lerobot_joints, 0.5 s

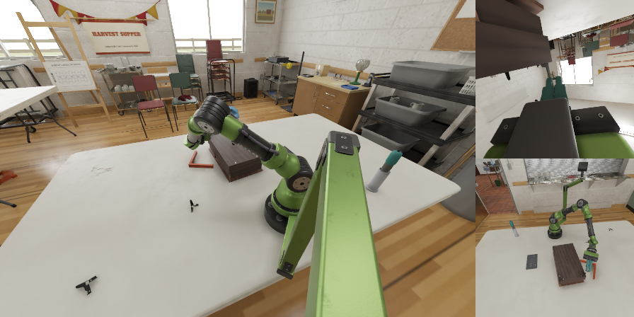R joints -24 50 -41 100 -93 45 -51, 513 -239 142, 33 -90 -27, 94 35 -1, 6. Camera 16 421 561, 33 -73 -60, -91 -41 0
{"j1.pos": -24.4, "j2.pos": 50.3, "j3.pos": -40.8, "j4.pos": 99.6, "j5.pos": -92.6, "j6.pos": 45.1, "j7.pos": -51.3, "grip.pos": 6}

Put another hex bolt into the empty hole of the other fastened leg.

{"j1.pos": -25.3, "j2.pos": 50.0, "j3.pos": -42.1, "j4.pos": 103.8, "j5.pos": -96.4, "j6.pos": 43.7, "j7.pos": -45.4, "grip.pos": 0}
